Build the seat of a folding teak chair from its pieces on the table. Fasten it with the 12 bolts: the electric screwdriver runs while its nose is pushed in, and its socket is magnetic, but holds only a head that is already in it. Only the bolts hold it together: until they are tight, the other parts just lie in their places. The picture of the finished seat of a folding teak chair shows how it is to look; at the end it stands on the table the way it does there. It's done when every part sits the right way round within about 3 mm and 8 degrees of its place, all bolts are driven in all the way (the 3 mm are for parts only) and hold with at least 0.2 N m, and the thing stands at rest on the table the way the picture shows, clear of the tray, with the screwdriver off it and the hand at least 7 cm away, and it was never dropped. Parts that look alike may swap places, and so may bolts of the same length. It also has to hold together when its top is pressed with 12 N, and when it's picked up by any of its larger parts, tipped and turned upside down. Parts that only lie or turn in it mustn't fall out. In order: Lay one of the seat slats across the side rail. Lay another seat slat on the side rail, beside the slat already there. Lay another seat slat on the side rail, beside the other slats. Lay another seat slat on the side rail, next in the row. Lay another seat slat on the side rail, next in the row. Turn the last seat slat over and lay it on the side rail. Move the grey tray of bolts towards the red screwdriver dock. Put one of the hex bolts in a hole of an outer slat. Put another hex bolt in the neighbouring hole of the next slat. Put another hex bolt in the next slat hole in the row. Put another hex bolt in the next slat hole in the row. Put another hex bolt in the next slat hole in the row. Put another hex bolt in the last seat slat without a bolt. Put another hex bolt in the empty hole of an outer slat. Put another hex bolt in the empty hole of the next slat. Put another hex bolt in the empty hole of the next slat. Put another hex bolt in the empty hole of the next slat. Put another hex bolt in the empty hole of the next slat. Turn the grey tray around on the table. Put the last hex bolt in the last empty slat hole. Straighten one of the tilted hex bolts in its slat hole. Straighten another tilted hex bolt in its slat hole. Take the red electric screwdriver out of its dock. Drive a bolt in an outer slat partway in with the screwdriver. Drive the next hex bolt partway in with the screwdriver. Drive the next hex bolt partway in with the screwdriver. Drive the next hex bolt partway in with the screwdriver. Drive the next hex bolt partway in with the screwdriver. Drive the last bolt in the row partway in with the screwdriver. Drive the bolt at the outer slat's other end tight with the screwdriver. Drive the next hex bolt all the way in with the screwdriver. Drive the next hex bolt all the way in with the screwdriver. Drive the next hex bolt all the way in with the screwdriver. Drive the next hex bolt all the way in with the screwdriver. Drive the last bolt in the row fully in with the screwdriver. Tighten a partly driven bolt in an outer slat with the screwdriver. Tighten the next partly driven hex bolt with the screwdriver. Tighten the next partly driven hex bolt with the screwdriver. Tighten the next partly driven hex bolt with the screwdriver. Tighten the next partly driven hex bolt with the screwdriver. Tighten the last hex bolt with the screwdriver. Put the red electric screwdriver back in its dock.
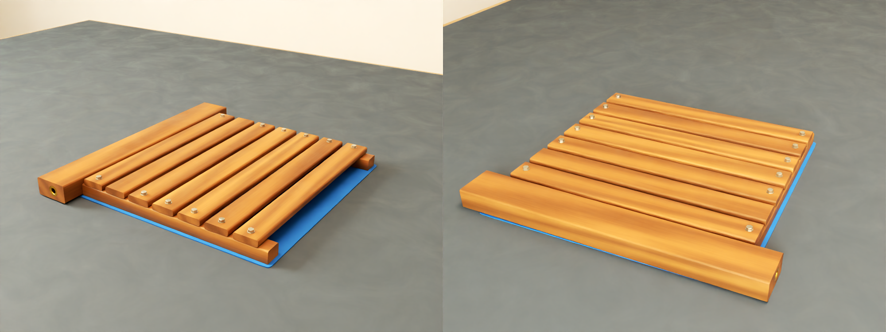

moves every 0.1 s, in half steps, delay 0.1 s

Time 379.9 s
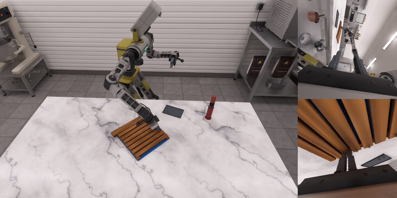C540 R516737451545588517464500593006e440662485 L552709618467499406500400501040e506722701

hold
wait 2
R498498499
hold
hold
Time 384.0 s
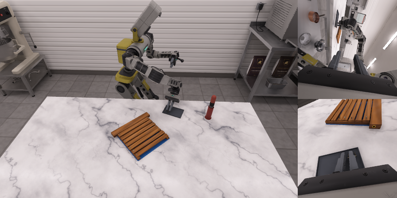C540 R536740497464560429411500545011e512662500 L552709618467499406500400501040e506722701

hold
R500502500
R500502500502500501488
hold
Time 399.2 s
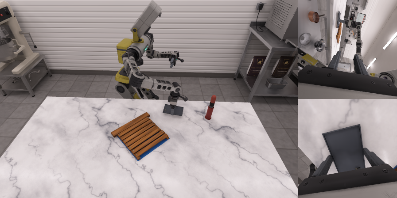C540 R546740499500600500476500403096e481657483 L552709618467499406500400501040e506722701

R500494500500456500500
R500494500500456500500
R500494500500454500500
R500494500500454500500
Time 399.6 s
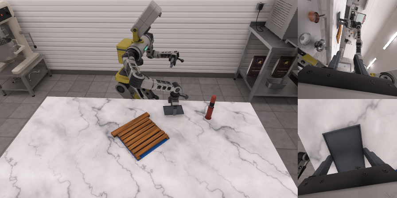C540 R546740499500600500510500401096e481658483 L552709618467499406500400501040e506722701

R501494498500454500500
R501494498500454500500
R500494500500454500500
R500494500500454500500
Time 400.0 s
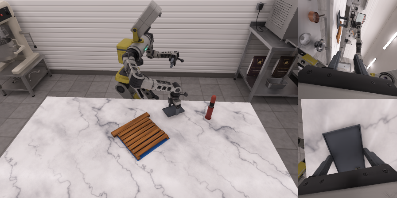C540 R546740498500600500545500411096e481658483 L552709618467499406500400501040e506722701

R498494499500454500500
R498494499500454500500
R500494500500452500500
R500494500500452500500e502494501
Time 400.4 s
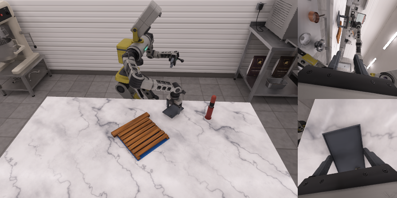C540 R546740498499600500574501433096e481659483 L552709618467499406500400501040e506722701

R500494500500454500500
R500494500501454498500
R500494500500454500500
R500492500500454500500
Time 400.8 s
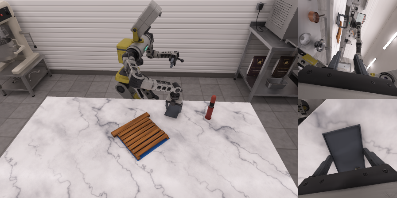C540 R546740498500600500593500464096e481658483 L552709618467499406500400501040e506722701

R500492500500454500500
R498494499500454500500
R499496502500454500500
R499494502500454500500e502494501
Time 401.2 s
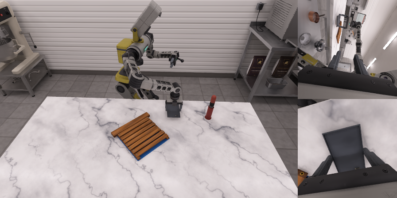C540 R546740498500600500600500499096e480659483 L552709618467499406500400501040e506722701

R500494500500452500500
R500494500501452498500
R500496500500454500500
R500494500498454499500
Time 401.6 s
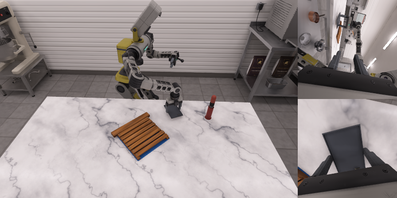C540 R546740498500600501594500535096e480658483 L552709618467499406500400501040e506722701

R500492500498454499500
R498492499500454500500
R500494500500456500500
R500494500500458500500e504494502
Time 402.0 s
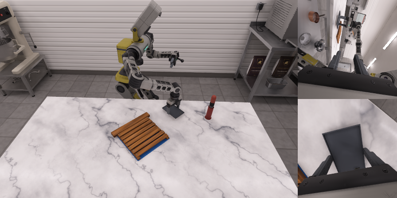C540 R546740498500600500575500566096e480659483 L552709618467499406500400501040e506722701

R502494501500460500500
R502494501500466500500
R500494500500472500500
R498494499500476500500
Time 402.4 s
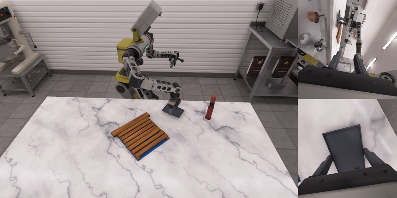C540 R546740498500600500553500585096e481658483 L552709618467499406500400501040e506722701

R498496499500484500500
R500502500500492500500
R502502501500496500500
R500498500500498500500
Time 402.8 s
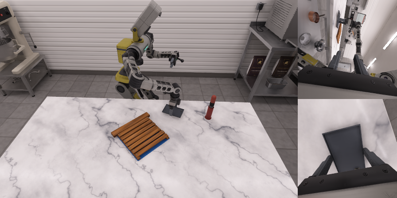C540 R546741497500600500543500590096e481659483 L552709618467499406500400501040e506722701

hold
hold
hold
R499498502
R499502502
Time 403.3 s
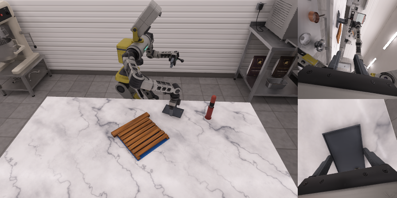C540 R546742497500600500543500590096e481659483 L552709618467499406500400501040e506722701

R500506500
R500506500
R500502500
hold
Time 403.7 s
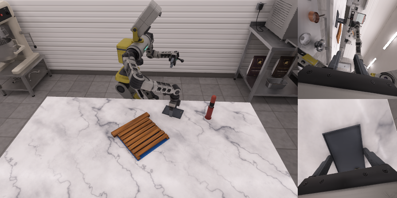C540 R546744497500600500543500590096e481660483 L552709618467499406500400501040e506722701

R500502500500498500514
hold
hold
hold
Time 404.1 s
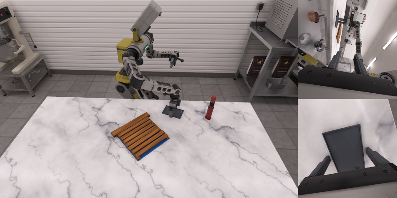C540 R546744497500600500542500591110e482660484 L552709618467499406500400501040e506722701

hold
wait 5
R500496500
R500482500
R502468501502504501474
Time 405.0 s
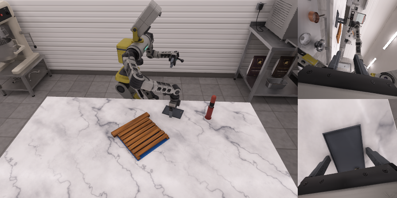C540 R546743497500600500542500591110e481660483 L552709618467499406500400501040e506722701

R504464502508518508500
R504470500513532516460
R509482499517544522467
R512492498522550524477e540500512
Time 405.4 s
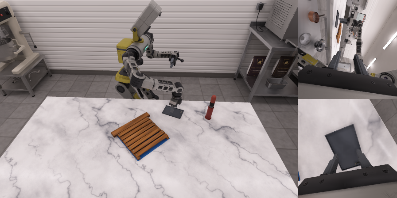C540 R547736497493599507557498582051e482658484 L552709618467499406500400501040e506722701

R512496498525552523500 Le502504501
R513496501524550521494e531514513
R514496502526550520500 Le502506501
R519492501529552514500e522516509
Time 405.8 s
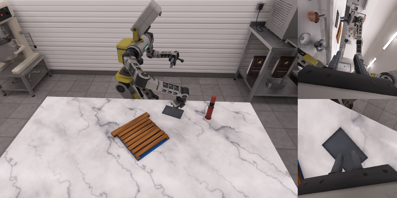C540 R550735497483594531585498553025e490660486 L552709618467499406500400501040e506721701

R519496501530552512500 Le503508503
R522492500531550509500e509520504
R520498500532550507500
R525490497532552502500
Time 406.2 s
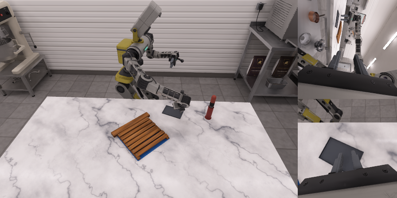C540 R554734497493582557599498516025e493665488 L552709618467499406500400501040e506723701

R523494497532550500500
R523496497531548498500
R520504498527542498500
R516512498520530498500
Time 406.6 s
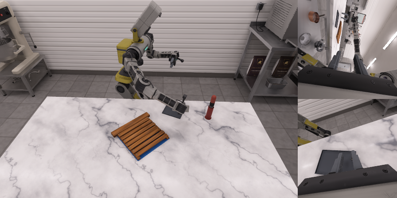C540 R559733497518566573597499477025e490670487 L552709618467499406500400501040e506723701

R510522498512516498500
R503528499503506499500
R500518500
R500506500
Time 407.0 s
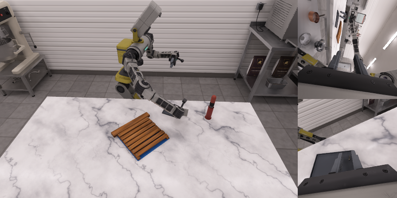C540 R561737496526560575594500467025e489675487 L552709618467499406500400501040e506723701

hold
hold
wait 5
R500500500500504500497
R500502500500510500500
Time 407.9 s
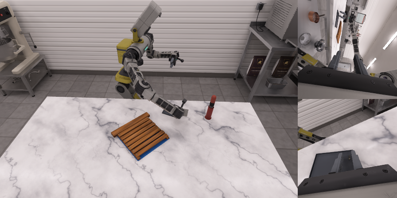C540 R561738496527560575594500467025e489675487 L552709618467499406500400501040e506723701

R501504498500518500493
R503506497500528500500
R502506494500528500496
R502504496500524500500
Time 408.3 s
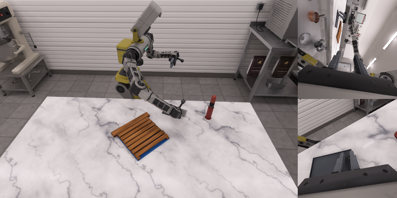C540 R562739496538561570588500452012e482674485 L552709618467499406500400501040e506723701

R501504498500516500500
R499506497
R500508500500504500497
R499506502500508500500
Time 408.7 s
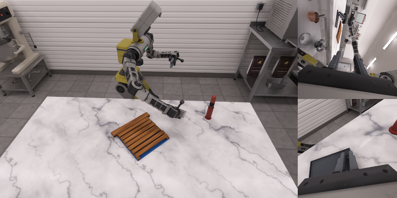C540 R562740495545561566583500444008e477674484 L552709618467499406500400501040e506723701

R497502503500512500500
R497500501500514500500
R497500501500516500500
R497500503500516500500e478488495
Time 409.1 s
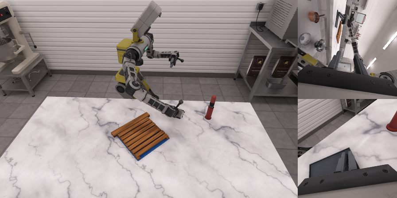C540 R561741496551561561577500436008e474673483 L552709618467499406500400501040e506723701

R495500502501514498500
R496500500501512498500
R496500500500510500500
hold
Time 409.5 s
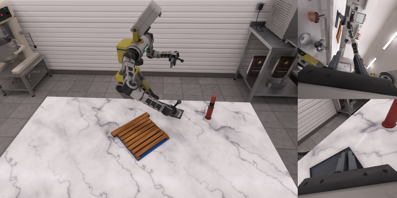C540 R560741496557560556570500428008e469671482 L552709618467499406500400501040e506722701

hold
hold
hold
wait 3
R502502501500494500500
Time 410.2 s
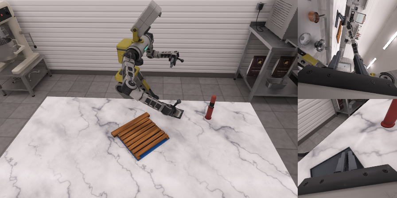C540 R560740496558560555569500428008e468671482 L552709618467499406500400501040e506722701

R502504501500490500500
R500504500500486500500
R500502500502484501500
R500504500500490500500
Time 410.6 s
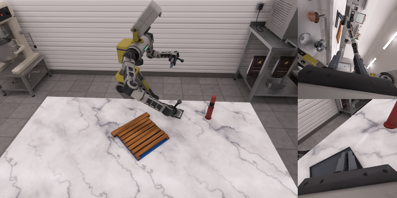C540 R560741496554560559574500433008e471672482 L552709618467499406500400501040e506722701

R500504500500494500500
R498502499
R500502500
hold
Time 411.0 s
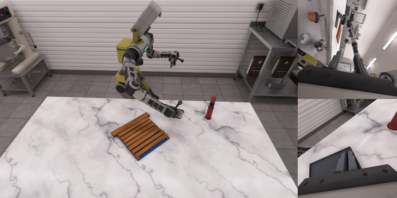C540 R560742496550560562578500437008e473673483 L552709618467499406500400501040e506722701

R500502500500500500492
hold
hold
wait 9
R500496500
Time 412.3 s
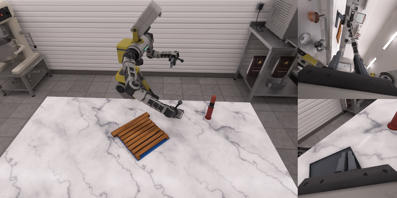C540 R560742496551560562578500437006e473673483 L552709618467499406500400501040e506722701

R500480500
R498462495497500503500
R489452480488496508500
R478456465477490514500
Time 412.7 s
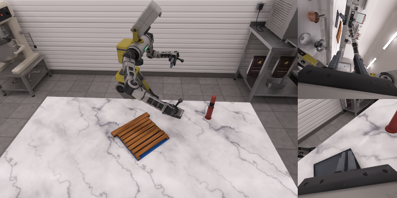C540 R560736495549562561578500437006e471671482 L552709618467499406500400501040e506722701

R465474444464484524500
R455492427455480531500
R452500417449478533500e517466501
R450502417446478530500
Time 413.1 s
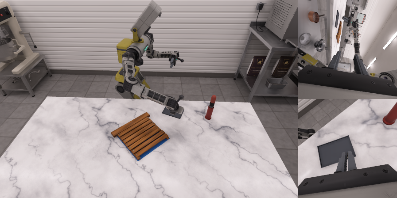C540 R551731482529585544585499448006e470664481 L552709618467499406500400501040e506722701

R452502417445478527500
R453502415444478526500
R455498414442478524500
R454498414443478522500e494482500
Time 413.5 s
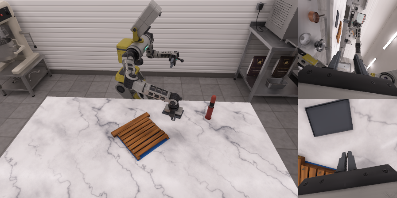C540 R541731464505600508593498463006e472658482 L552709618467499406500400501040e506722701

R452496413442478519500 Le500504500
R457496417444478516500e479494498
R462500430450482512500
R472506447461486510500e483510499
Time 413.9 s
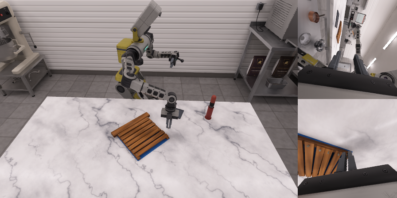C540 R531730445494594466598499479006e468656481 L552709618467499406500400501040e506722701

R484522472478492506500 Le502506501
R496524490e503512499
R501514498
hold
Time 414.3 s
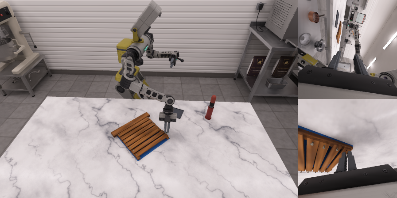C540 R528734440493588453599500484006e467658481 L552709618467499406500400501040e506722701

hold
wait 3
R498504499
R497508501
R496510498
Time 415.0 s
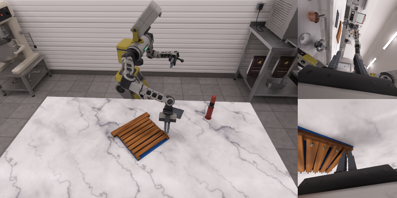C540 R528735440493588453599500484006e467658481 L552709618467499406500400501040e506723701

R497510497
R500506496
R500502496
R499500497
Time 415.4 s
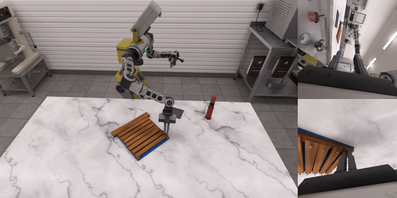C540 R527736439493588453599500484006e467659481 L552709618467499406500400501040e506723701

R501502503
hold
hold
hold
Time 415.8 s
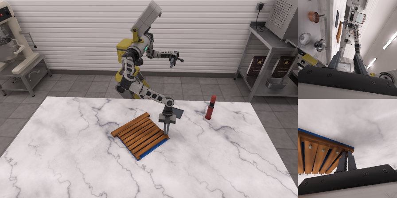C540 R527737439493588453599500484006e467659481 L552709618467499406500400501040e506723701

hold
hold
hold
hold
